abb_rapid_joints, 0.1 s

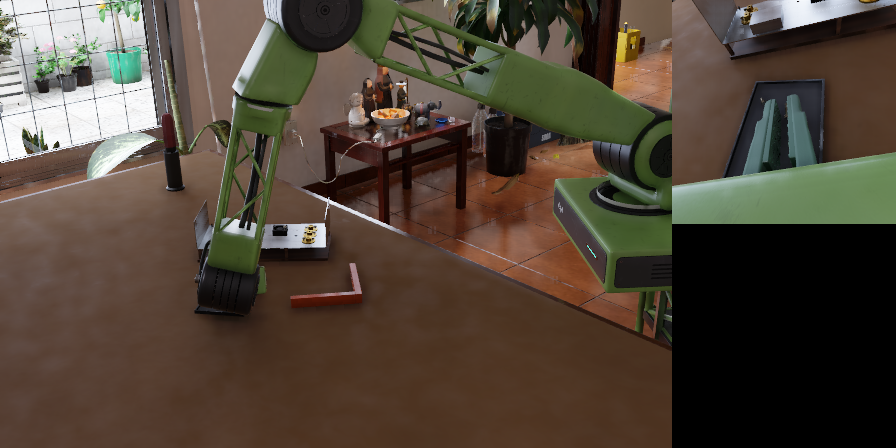R joints -18 60 105 -70 70 -16, 824 25 24, 6 -91 -42, -100 -7 0, 10. Torso joints 632. Base. Camera 624 1420 725, 0 -92 -39, -100 1 -4
MoveAbsJ [-18.0,60.0,104.6,-69.9,69.8,-15.8], vmax, fine, tool0;
g_MoveTo 10.0;
Set_torso [631.7];
Set_base [0.0,0.0,0.0];

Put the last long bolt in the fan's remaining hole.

MoveAbsJ [-17.7,60.1,104.5,-69.7,68.7,-16.4], vmax, fine, tool0;
